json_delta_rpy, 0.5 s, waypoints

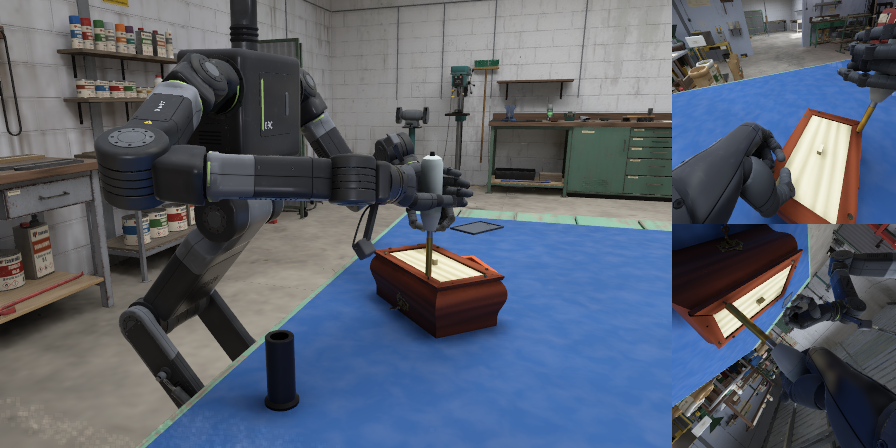R 535 -219 240, 93 36 -8, -37 91 -18, 0, tips 18 66 115, 21 78 126, 4 42 122, -12 59 120, -28 67 108. L 446 -50 132, 0 -51 -86, -100 -1 0, 2, tips 17 -34 107, 18 -59 108, 6 -43 74, -10 -40 66, -21 -39 59. Base. Camera 632 -1066 401, -35 91 -24, 93 36 -1

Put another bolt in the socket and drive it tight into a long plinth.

{"right": {"position": {"x": 1.5, "y": 0.4, "z": 0.0}, "rotation": {"roll": 0.0, "pitch": 0.3, "yaw": -0.1}, "thumb": {"thumb_x": 1.3, "thumb_y": 19.0, "thumb_z": -12.0}, "index": {"index_x": -0.7, "index_y": -5.2, "index_z": 0.0}, "middle": {"middle_x": 1.0, "middle_y": -7.8, "middle_z": -4.8}, "ring": {"ring_x": 0.1, "ring_y": 0.4, "ring_z": -0.2}, "little": {"little_x": 0.1, "little_y": -0.2, "little_z": 0.0}}, "left": {"position": {"x": 0.2, "y": 0.0, "z": 0.0}, "thumb": {"thumb_x": 0.0, "thumb_y": -0.1, "thumb_z": 0.0}, "index": {"index_x": -0.1, "index_y": 0.0, "index_z": -0.1}, "middle": {"middle_x": -0.2, "middle_y": 0.1, "middle_z": 0.2}, "ring": {"ring_x": 0.0, "ring_y": 0.0, "ring_z": 0.5}, "little": {"little_x": 0.3, "little_y": 0.1, "little_z": -0.7}}, "base": {"forward": 0.1, "left": 0.1, "turn_left": 0.0}}
